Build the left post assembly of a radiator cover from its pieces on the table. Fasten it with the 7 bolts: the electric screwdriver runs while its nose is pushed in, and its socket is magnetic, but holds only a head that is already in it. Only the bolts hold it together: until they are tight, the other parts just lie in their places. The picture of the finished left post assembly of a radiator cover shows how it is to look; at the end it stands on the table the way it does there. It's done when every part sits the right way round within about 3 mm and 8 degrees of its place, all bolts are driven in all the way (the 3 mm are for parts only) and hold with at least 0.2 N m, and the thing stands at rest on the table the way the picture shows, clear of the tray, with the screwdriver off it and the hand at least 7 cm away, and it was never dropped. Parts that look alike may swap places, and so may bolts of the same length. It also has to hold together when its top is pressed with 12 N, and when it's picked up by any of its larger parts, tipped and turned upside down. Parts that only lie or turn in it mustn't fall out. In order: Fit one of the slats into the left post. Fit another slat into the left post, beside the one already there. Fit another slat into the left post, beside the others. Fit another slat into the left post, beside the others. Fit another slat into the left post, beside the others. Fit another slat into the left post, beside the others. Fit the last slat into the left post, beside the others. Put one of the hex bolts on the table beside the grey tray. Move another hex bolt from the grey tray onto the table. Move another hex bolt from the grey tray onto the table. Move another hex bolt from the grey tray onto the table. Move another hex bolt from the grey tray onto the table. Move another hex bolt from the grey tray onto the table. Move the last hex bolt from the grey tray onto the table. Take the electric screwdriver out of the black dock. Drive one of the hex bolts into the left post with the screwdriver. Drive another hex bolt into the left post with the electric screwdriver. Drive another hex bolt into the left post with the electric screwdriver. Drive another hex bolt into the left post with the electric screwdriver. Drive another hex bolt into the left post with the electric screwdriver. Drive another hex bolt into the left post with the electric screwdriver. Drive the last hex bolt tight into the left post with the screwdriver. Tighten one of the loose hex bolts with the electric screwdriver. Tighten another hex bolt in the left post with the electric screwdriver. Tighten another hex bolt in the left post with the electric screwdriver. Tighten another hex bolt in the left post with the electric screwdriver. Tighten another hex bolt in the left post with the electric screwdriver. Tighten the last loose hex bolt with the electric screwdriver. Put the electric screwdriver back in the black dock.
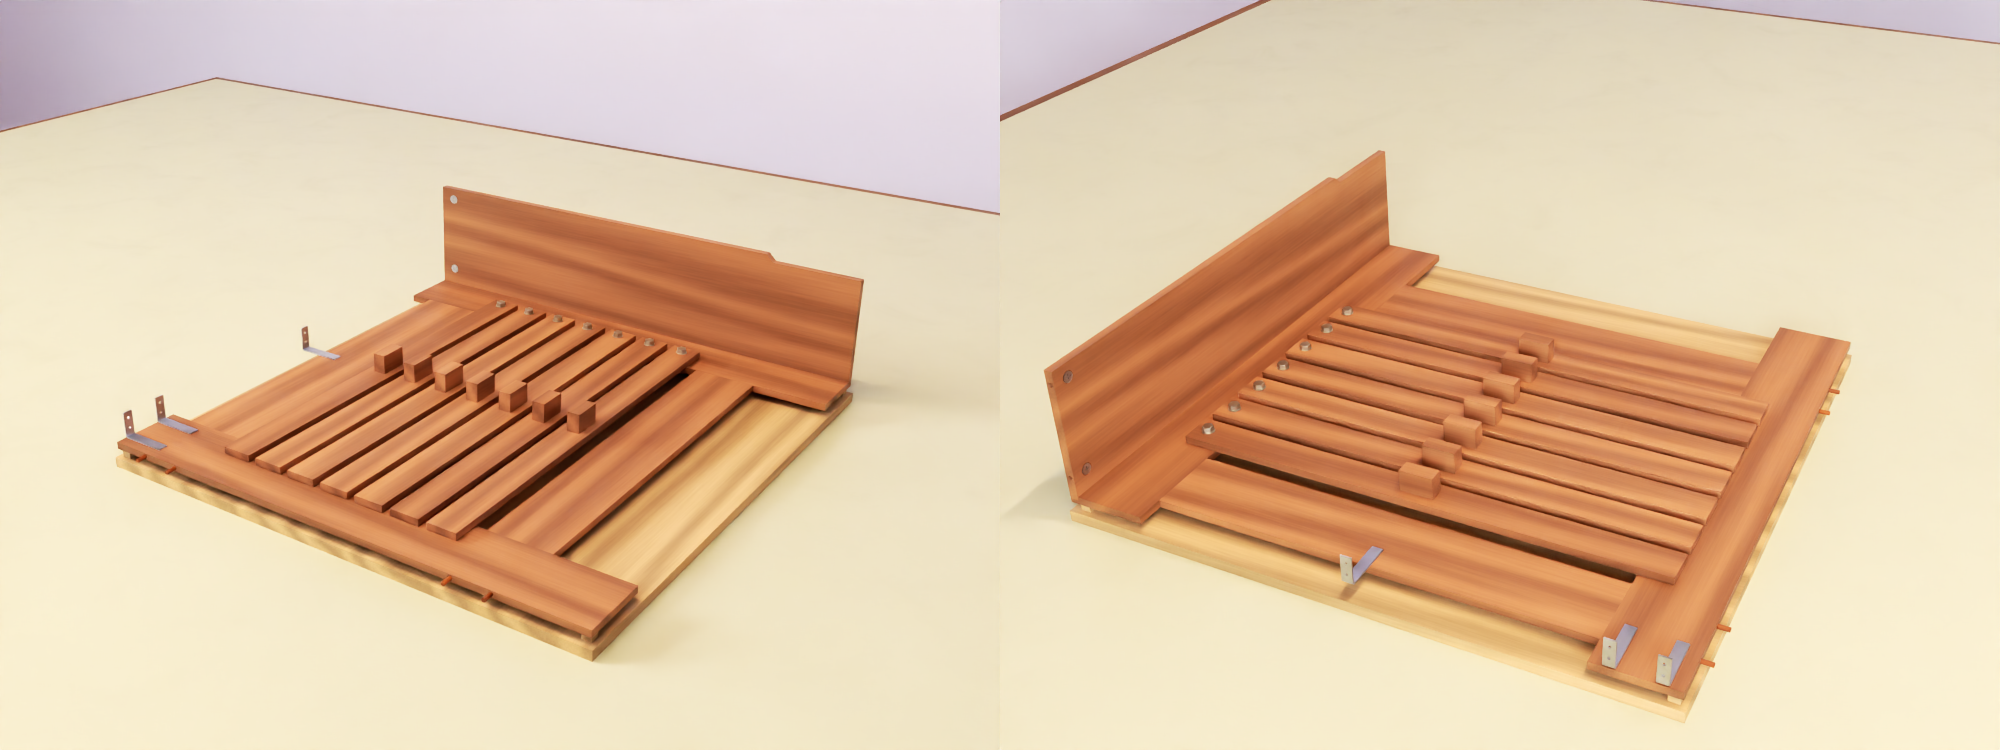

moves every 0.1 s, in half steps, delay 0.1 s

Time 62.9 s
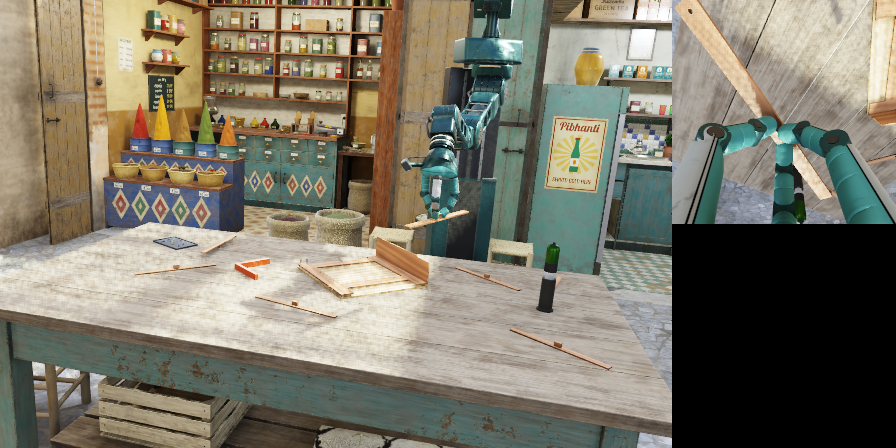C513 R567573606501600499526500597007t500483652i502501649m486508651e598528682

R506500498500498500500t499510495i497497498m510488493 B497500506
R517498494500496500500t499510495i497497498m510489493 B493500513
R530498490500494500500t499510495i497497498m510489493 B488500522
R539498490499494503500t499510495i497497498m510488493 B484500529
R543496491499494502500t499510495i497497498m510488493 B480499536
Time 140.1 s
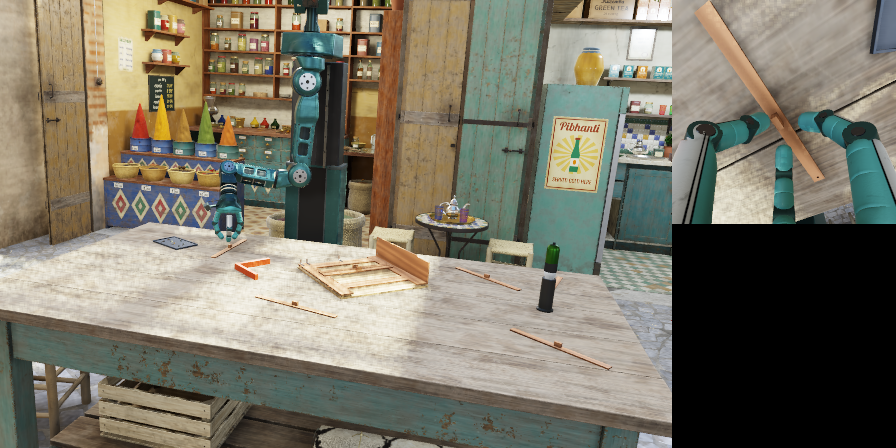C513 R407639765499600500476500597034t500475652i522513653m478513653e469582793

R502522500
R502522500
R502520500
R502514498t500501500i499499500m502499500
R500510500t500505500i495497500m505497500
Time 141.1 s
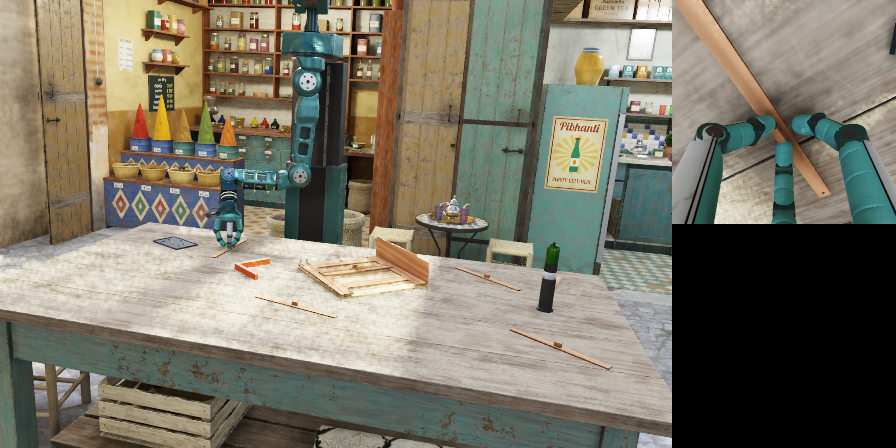C513 R408645765499600500476500597020t500481653i515509653m484509653e469582793

Rt500499499i495497499m501500499
R498504500500500502500i495497499
Ri495497500m500500499
hold
Ri496498500
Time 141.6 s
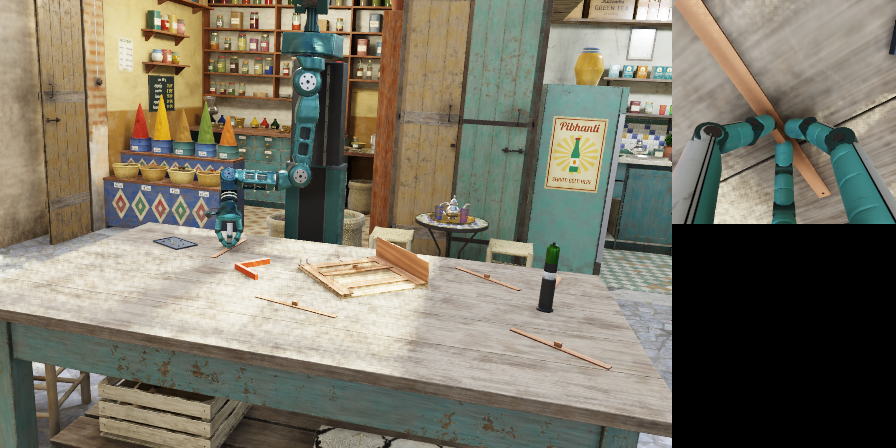C513 R408645765498600500476500597014t500480652i508504653m484509652e469582793

Rt500501499i498499498m502499499
Rt500506498i494496496m507496497
Rt500510496i490494493m512493494
Rt500510496i490494493m513492493
R500500500t500510496
hold
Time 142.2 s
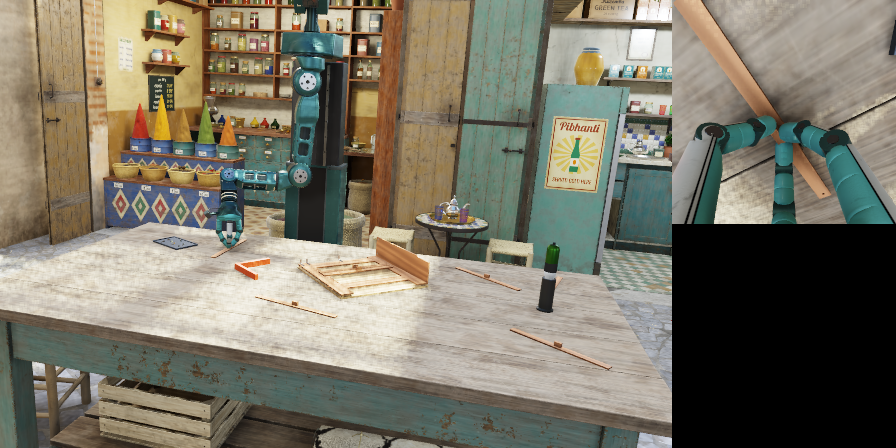C513 R408645765498600500476500597008t500482652i503502650m486508652e469582793

Ri492495495
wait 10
Rm512492494
hold
Rm512492494
hold
Rm512492493
Rm512492493
Rm512492493
Ri492496495m512492494
Rm512492494
Rm512492494
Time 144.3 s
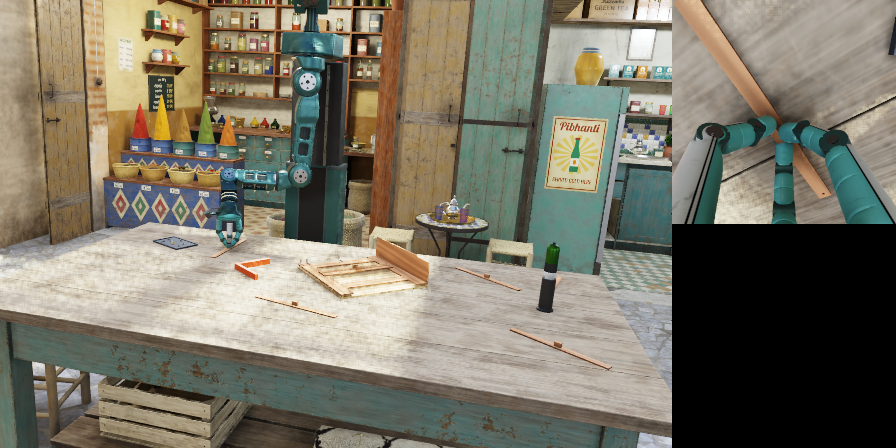C513 R408645765498600500476500597008t500482652i502501650m486508652e469582793

Rm512492493
Rm512492493
Rm512492493
Rm512492493
Rm512492493
Rm512492493
Rm512492493
Rm512491493
R502496498m512491493
R502482496500498500500m511491493
R505470484500492500500m511491493
R509466457500484500500m511491493
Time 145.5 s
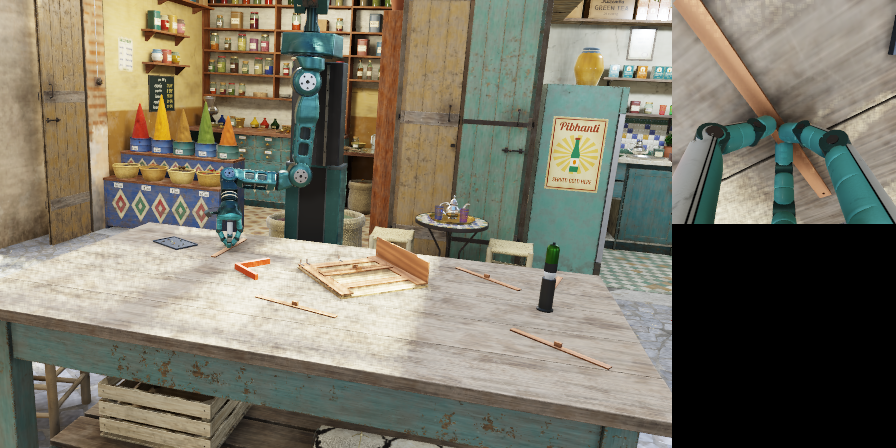C513 R408642764498600500475500597008t500482652i502501650m486508652e470582793

R515466433500474502500m511491493
R522470414498466502500m511491493
R531474404498462504500m511491493
R539478401496458504500m511491493
R543480403496456506500m511491493
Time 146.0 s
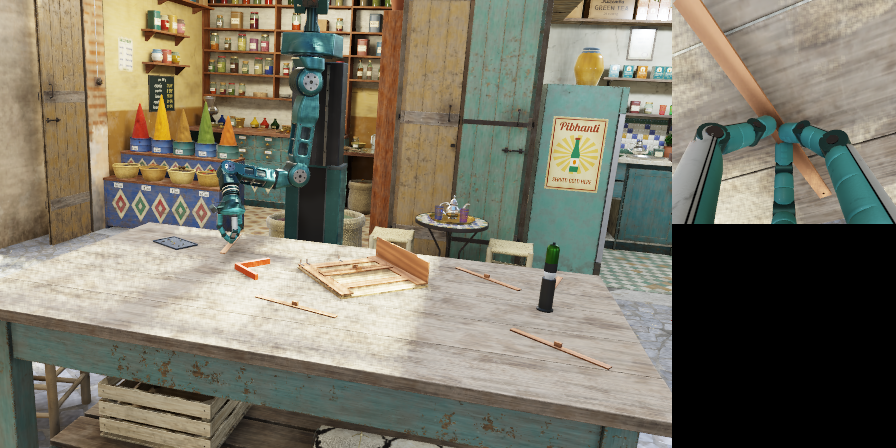C513 R414634743495600499449498586008t500482652i502501650m486508652e465581790

R545480405495454508500i493496495m511491493
R546484411495452510500m511491493
R544490421493452513500m511491493
R543492429493454515500m511491493
R542490437491454517500m511491493
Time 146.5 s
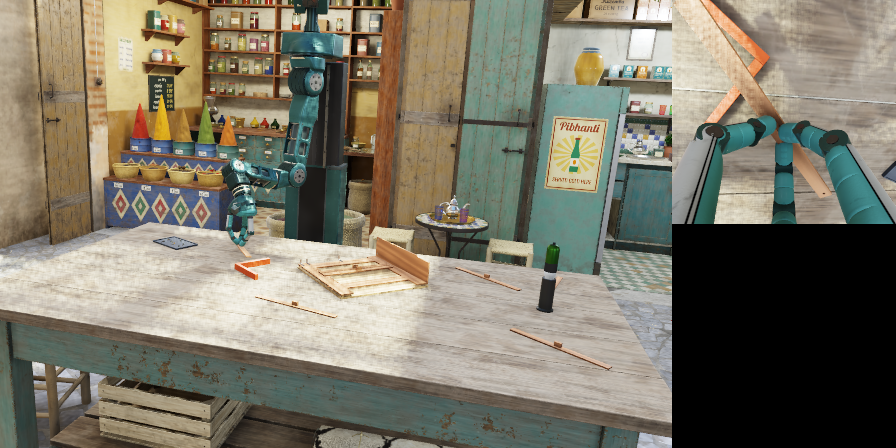C513 R426630719487599491418494556008t500482652i502501650m486508652e463580782

R538488443491454517500m511491493
R530488450491456519500m511491493
R525490452489456519500m511491493
R521490454489456519500m511491493
R517490457489456521500m511491493
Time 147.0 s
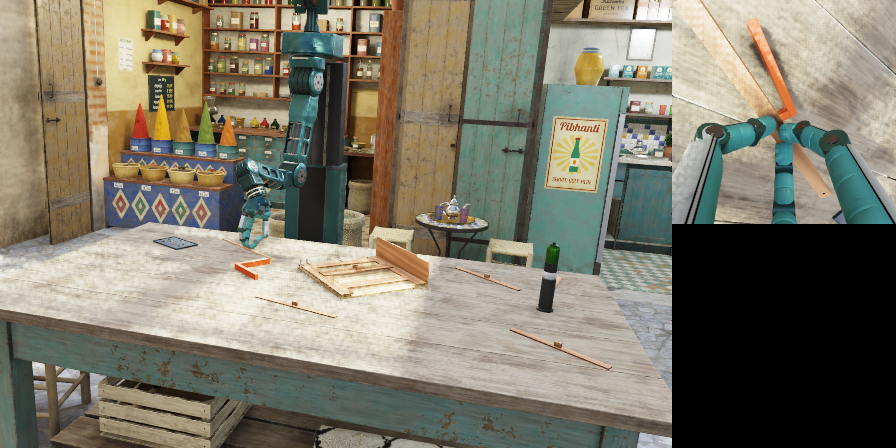C513 R434627704477594476404481519008t500482652i502501650m486508652e464580778

R517492459489456521500t500510495m511490493
R519492463489456519500m511490493
R520490467491456521500m511490493
R518490469491456521500m511490493
R518490469491456521500m511490493
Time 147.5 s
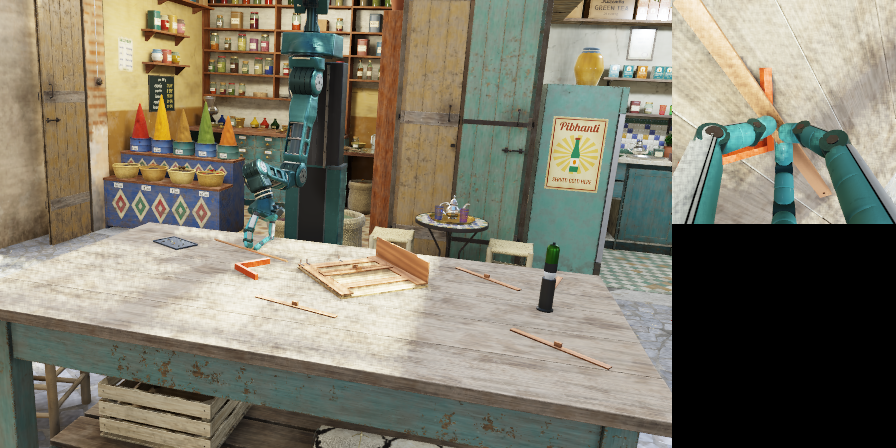C513 R439625694473587459408464486008t500482652i502501650m486508652e464579775

R522490468491456521500i494496496m511490493
R526490470491456521500m511490493
R526490472493456521500m511490493
R526490472493456521500m511490493
R526490474495456520500m511490493
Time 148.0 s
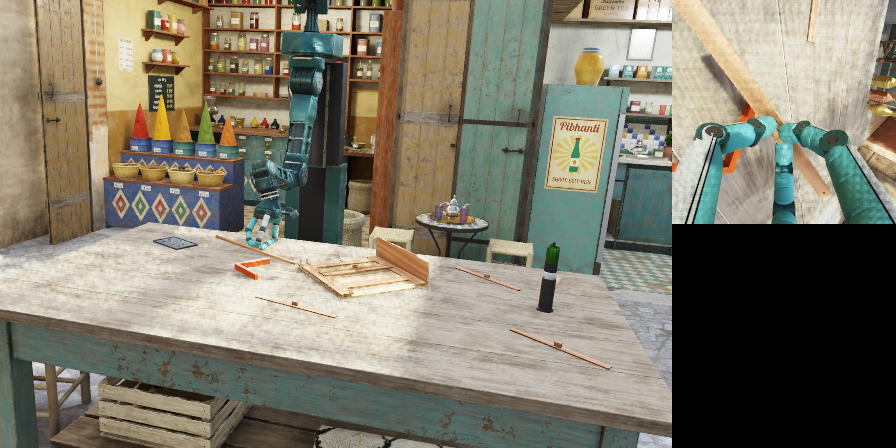C513 R445622686478578442429446455008t500482652i502501650m486508652e466579773

R527492478495456520500m511490493
R531492480495454520500m511490493
R533490482497454520500m511490493
R537490483497456520500m511490493
R537492485497456520500m511490493
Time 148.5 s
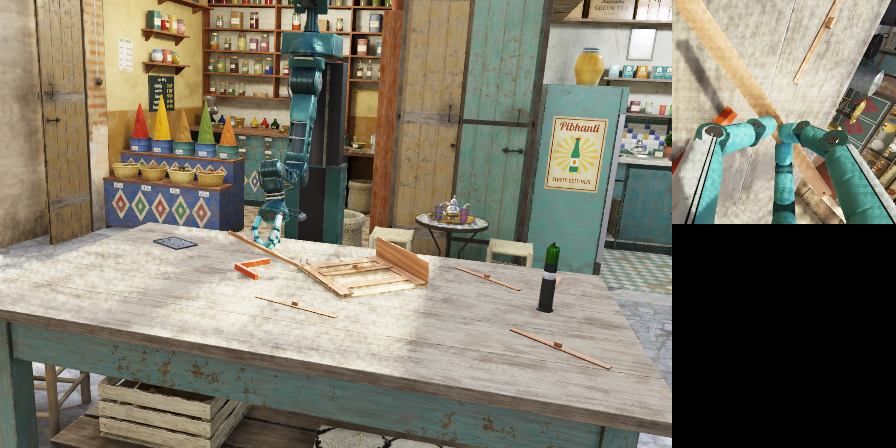C513 R454619679492572431470432433008t500482652i502501650m486508652e468578770

R535492487499456520500m511490493
R537494489499456520500m511490493
R539496491500456522500m511490493
R541494491502456522500m511490493
R544494493502456522500i494496496m511490493
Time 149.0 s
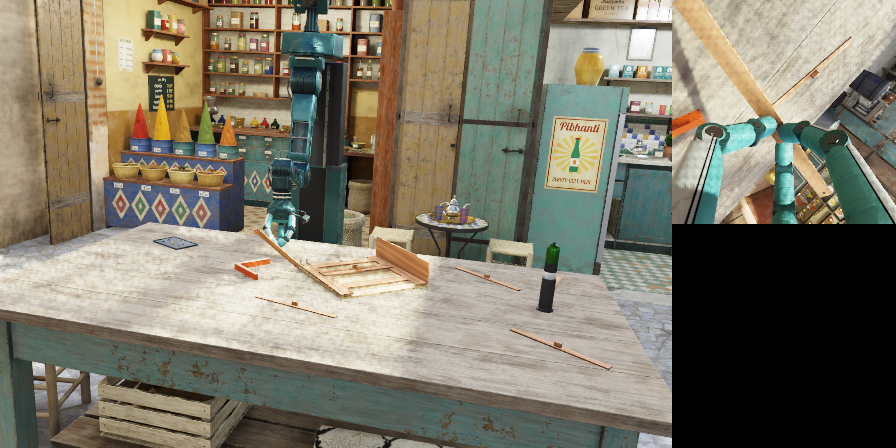C513 R465618676507571430513430430007t500482652i502501650m486508652e470578767

R544496497501456520500i495496496m511490493
R544498501502456522500m511490493
R544498501502454522500m511490493
R546498503504456522500m511489493
R548500505504456522500t499510495m511489493
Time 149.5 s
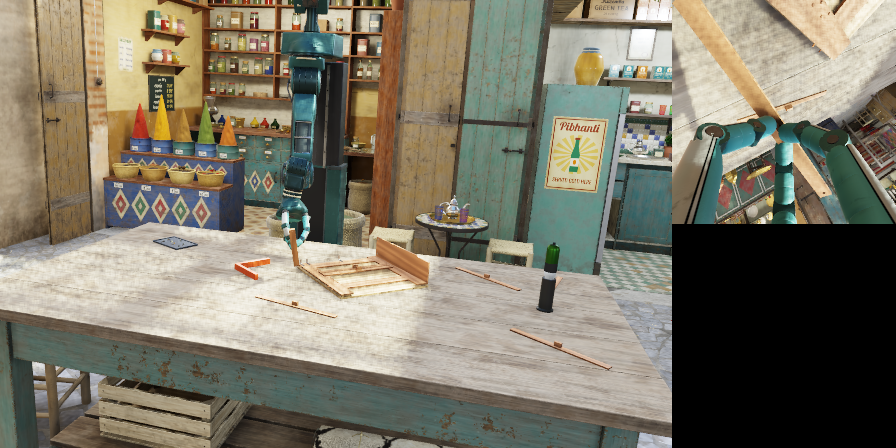C513 R476617675520575436550437441008t500482652i502501650m486508652e473577766

R549502507504456522500i495497497m511489493
R549502511504456522500m511489493
R549502515504456522500m511489493
R550504521506456522500m511489493
R550506523505456520500m511489493
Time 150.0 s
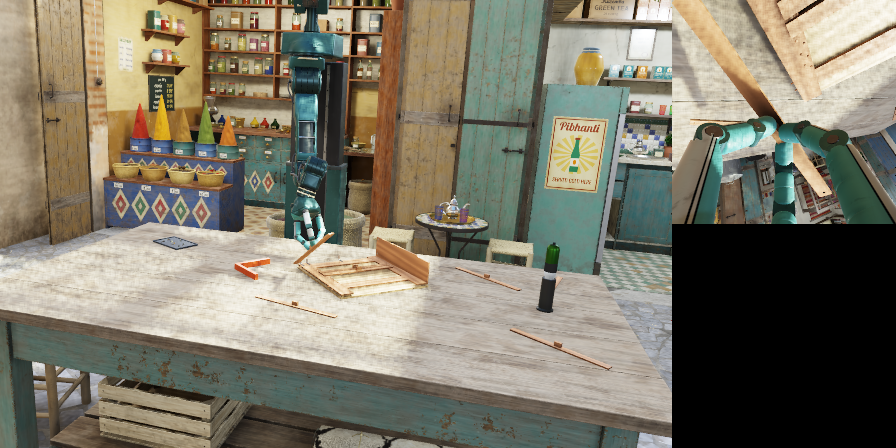C513 R490617678527582449581452467008t500482651i503501650m486508652e477577765

R550508525505456520500m511489493
R546510527505456520500m511489493
R544510529505456520500m511489493
R542512533507456520500m511489493
R541514537507456520500m511489492
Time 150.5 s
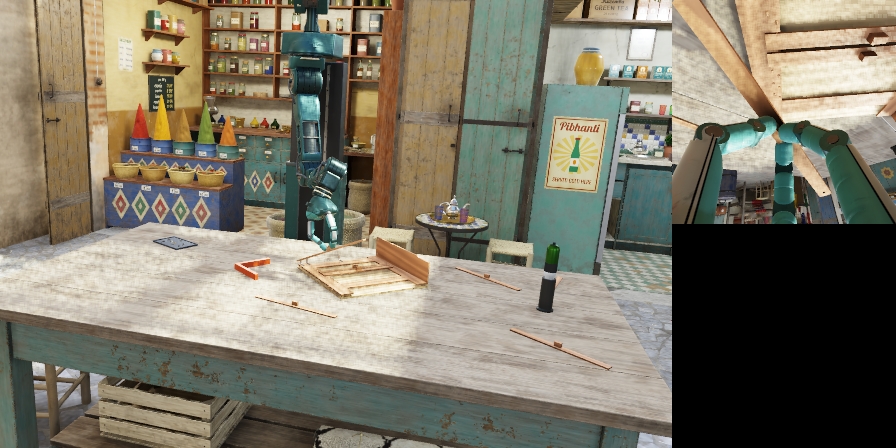C513 R504620686528590467596472506008t500483651i503501650m486508652e483577767

R541518541507454520500t499510495m511489492
R539522543507454520500t499510495m511489492
R535524546507456520500t499510495m511489493
R531522546507456520500t499510495m511489493
R527522546507456518500t499510495m511489493
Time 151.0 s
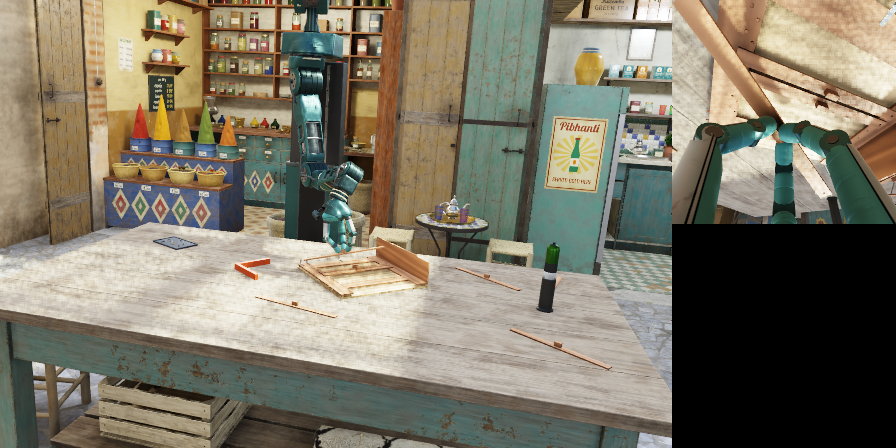C513 R514626699520597485589488544007t500483651i503501650m486508651e485578772

R525524544509456517500t499510495m511489493
R521526543509456519500m511489493
R517524539507460518500m511489492
R512524533505464516500m511489492
R510524529505470512500m511489492
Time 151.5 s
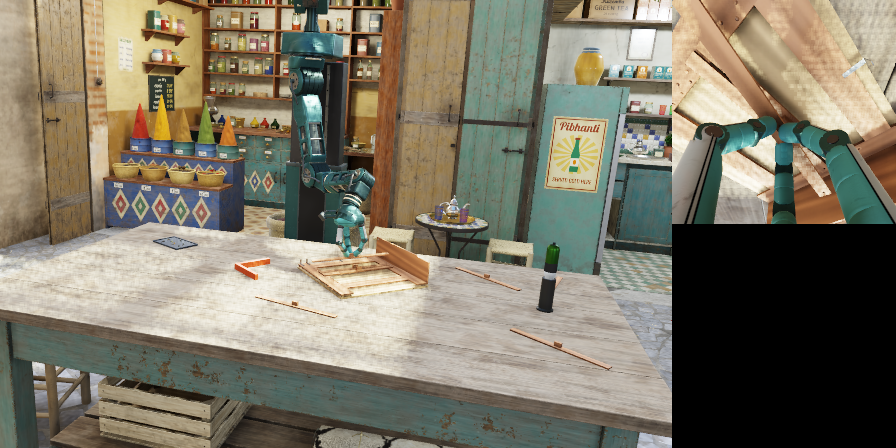C513 R519632709508600497568497573007t500483651i503501650m486508651e486579776

R506524524503478510500m511489493
R501526514502486506500m511489493
R500524506500492502500m511489493
R500514502m511489493
R500504502500500500500m511489492
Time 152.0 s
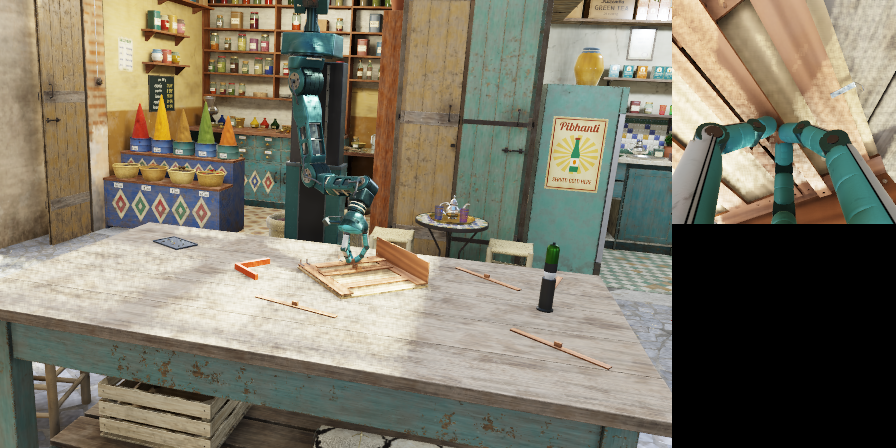C513 R520639715500600500553500585007t500483651i503501650m486508651e486579779

Rm511489492
Rm511489492
Rm510489493
Rm510489493
Rm511489493
Rm511489493
Rm511489493
Rm511489493
Rm511489492
Rm511489492
Rt499510495m511489492
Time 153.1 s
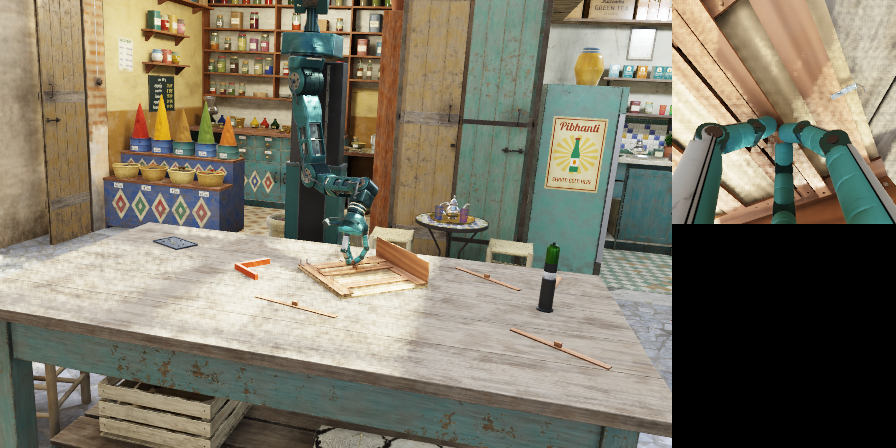C513 R520639715500600500554500584007t500483651i503501650m486508651e486579779

Rm510489493
Rm510489493
Rm511489493
Rm511489493
Rm511489493
Rt499510496m511489493
Rt499510496m511489493
Rt499510495i496497497m511489492
R500504500498500498500t499511495m511489492
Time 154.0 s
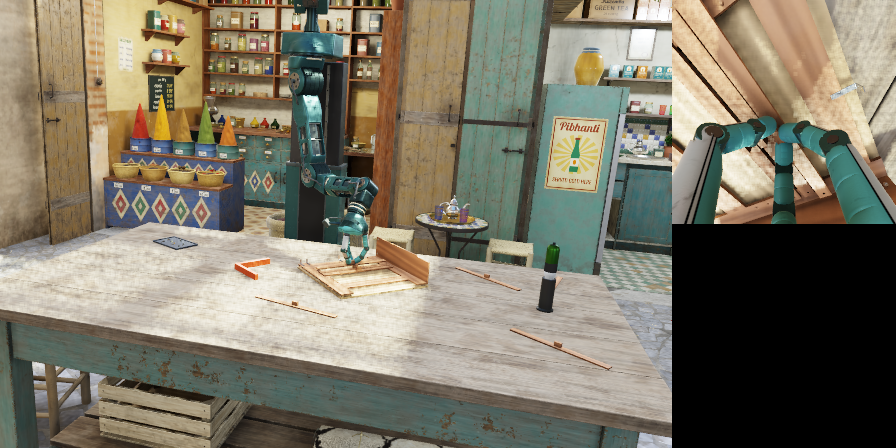C513 R520639715500600500554500584008t500482651i503501650m486508651e486579779

R500508500t499511495m511489492
R498508500t499510495m510489493
R498506500500500498500m510489494
R500506500t499510495m510489493
R500504500i496497498m511489493
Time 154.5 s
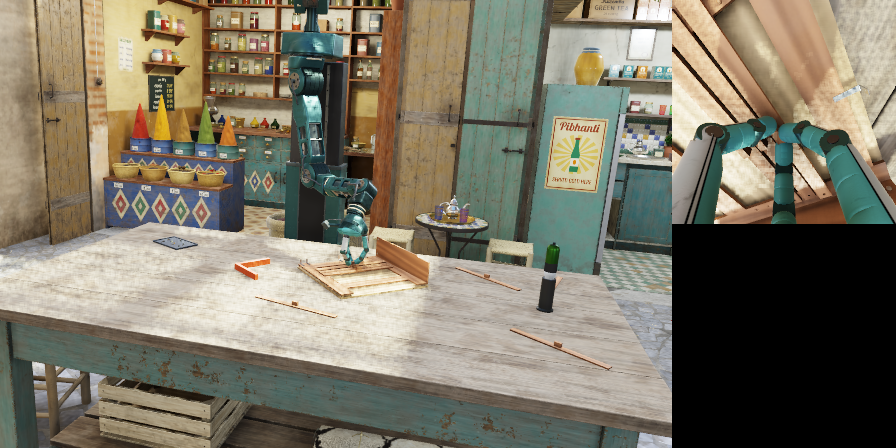C513 R520641715501600499553500585007t500483651i503501650m486508651e485580779

R500502500m511488493
Rt499510496m511488493
Rm511488492
R502500500m511488492
Rt499510495m511488492
R500502500500502500500t499510495m511488492
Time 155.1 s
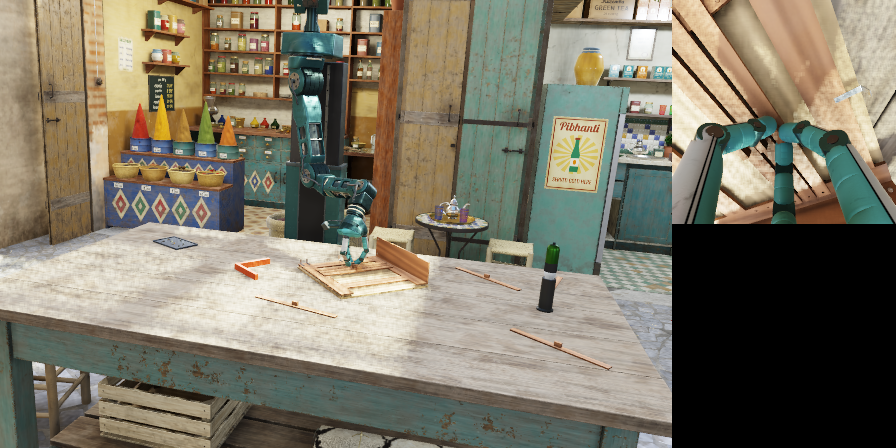C513 R520641715501600499554500584008t500483652i503502650m486508651e485580779

Rt499510495m511488492
Rm510489493
R500500498t499510496m510489493
R500500498500498500500t499510496m511489493
R500502498t499510496m511489493
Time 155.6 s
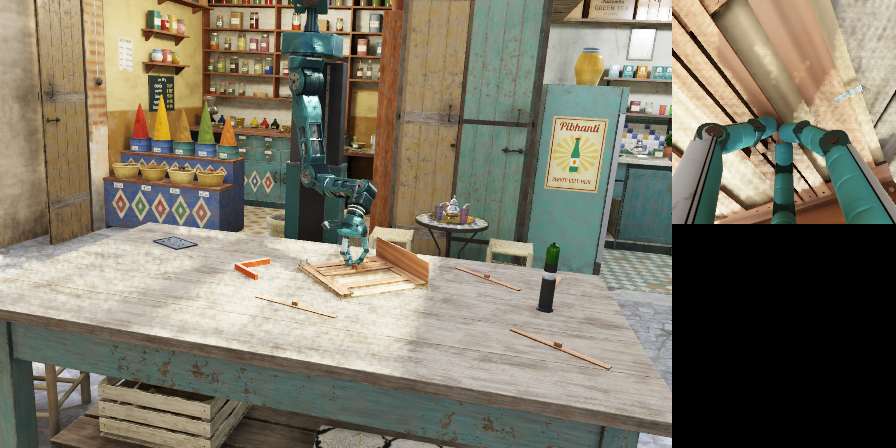C513 R520641714501600499554500584008t500483651i503502650m486508651e485580779

Rt499510495m510489493
R502502500t499510495m510489493
R502504500500500502500t499510495m511489493
Rm511488492
Rt499509496m510489493
Rt499510496m510489493
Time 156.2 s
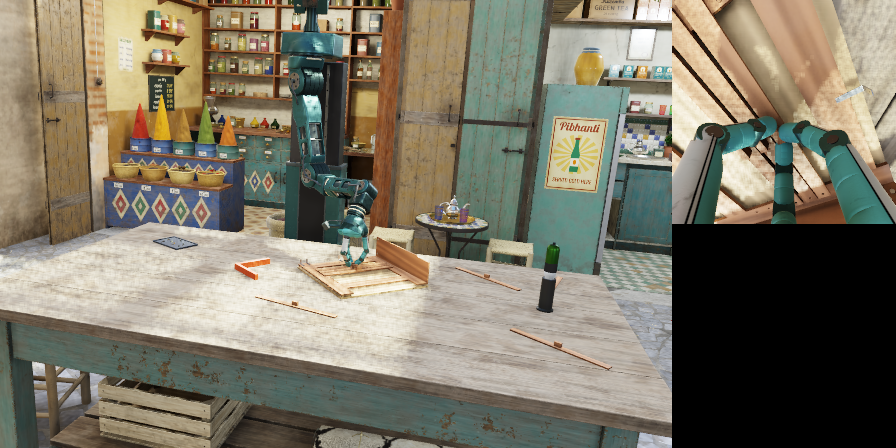C513 R520641714500600499554501584007t500483651i503502650m486508651e486579779

Rm510489493
Rm510489493
Rt499510495m510489493
Rt499510495m510489493
Rt499510495m510489493
Rm510489493
Rt499510496m510489494
Rt499510496m510489494
Rt499510496m510489494
Rt499510495m510489493
Rt499510495m510489493
Rt499510495m510489493
Rm510489493
Rt499510496m510489494
Rt499510496m510489494
Rt499510496m510489494
Rt499510495m510489493
Rt499510495m510489493
Rt499510495m510489493
Rt499510496m510489494
R500502502500498500500t499510496i495497497m510489494
Rt499508496i496498497m509491494
R498502502500498500500t500504498i498499499m504496498
Rt500500499i501500500m500500499
Rt500499500i501501500m499501500
Rt500499500i502501500m499501500
Rt500498500i503501500m498501500
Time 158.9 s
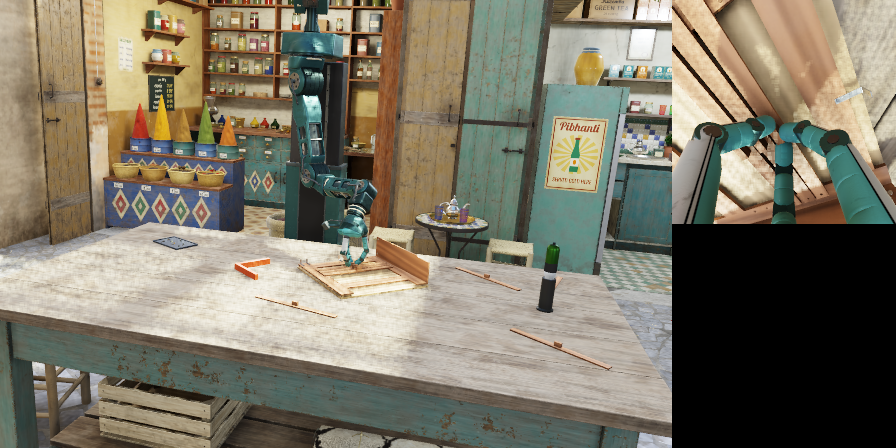C513 R520641715501600498552501585011t500481652i504502650m485509651e485580780

Rt500495500i505503500m496502500
Rt500490501i513508502m492505501
Rt500489501i515509502m491505501
Rt500490501m491505501
Rt500493501i507504501m493504501
R502498500t500502501i504502501m499501501
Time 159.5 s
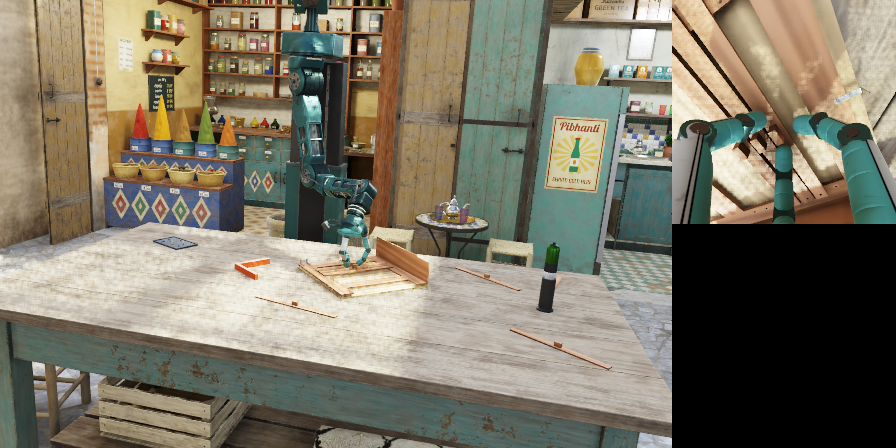C513 R520641715500600498552501585035t500470652i518511652m477513651e485580780

R502492500m502499501
R502484498t500505500
R500478498t500503499i497498499m503498499
R500482500t500507498i492495497m508495497
Rt500510496i487493494m512493494
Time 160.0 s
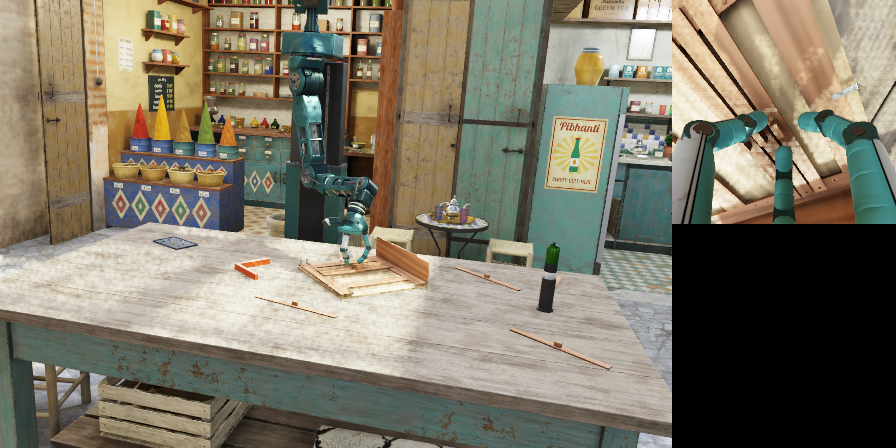C513 R520638715501600498552501585034t500473652i520512652m478513652e485580780

Rt500500501i503502501m499501501
hold
hold
hold
hold
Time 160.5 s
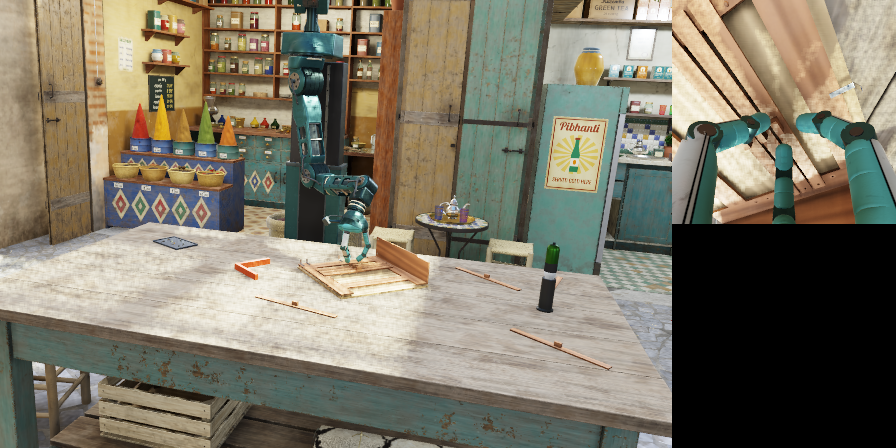C513 R520637715500600498552501585033t500475653i521512652m478512652e485580780

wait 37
R500498500t500502500i499499500m501499500
R498482496t500506500i496498500m504498500
R495462492
R492450474498500502500t500506500i496498500m504498500
R488444451494500504500t500506500i496497500m504498500
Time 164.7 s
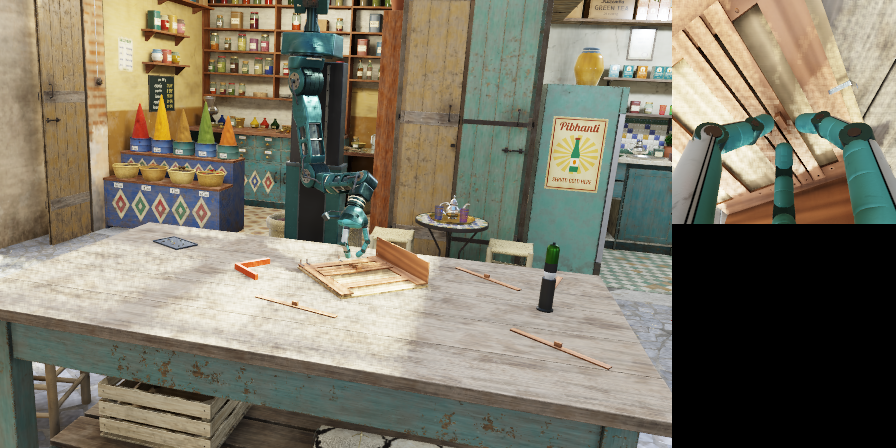C513 R519631712500600498552502585024t500481653i518510652m482511652e486579778

R481444429492500507500t500506500i496497500m504498500
R472444416491500509500t500506500i496497500m504498500
R464446412491502509500t500506500i495497500m504497500
R460446413489502509500t500506500i495497500m504497500
R458444417491502509500t500506500i495497500m505497500
